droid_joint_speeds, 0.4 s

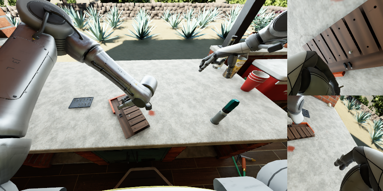R joints 122 101 -112 118 123 -52 -19, 539 -379 281, 0 0 -100, 64 77 0, 104, tips 9 -10 133, 26 112 135, 7 112 136, -11 43 71. L joints 109 28 -109 124 91 -93 65, 468 121 107, -25 87 -42, -71 13 69, 0, tips 19 -45 123, 19 -57 123, 7 -47 76, -11 -44 68. Torso joints 609. Base. Camera 135 -6 549, 69 -3 -72, -4 -100 0

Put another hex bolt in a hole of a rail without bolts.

[0.00, 0.00, 0.00, 0.00, 0.00, 0.00, 0.00, 0.00, 0.000, 0.000, 0.000, 0.000, 0.000, 0.000, 0.000, 0.000, 0.000, 0.000, 0.000, 0.000, 0.10, -0.39, -0.12, 0.16, -0.22, -0.19, 0.89, 1.00, 0.000, 0.000, 0.000, 0.000, 0.000, 0.000, 0.000, 0.000, 0.000, 0.000, 0.000, 0.000, 0.000, 0.000, 0.000, 0.000]
